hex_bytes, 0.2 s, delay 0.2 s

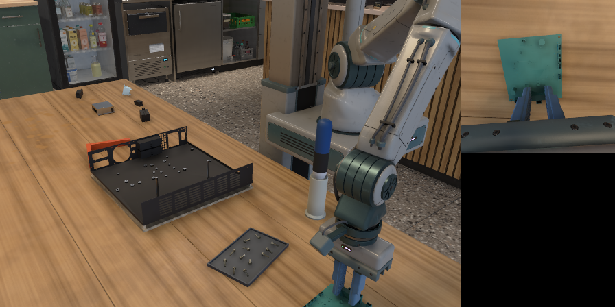R 199 521 539, 0 100 0, -68 0 73, 21. Base. Camera 1304, 0 43 90, 100 0 0

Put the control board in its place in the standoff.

80281B76D8008007F2FFE800800800
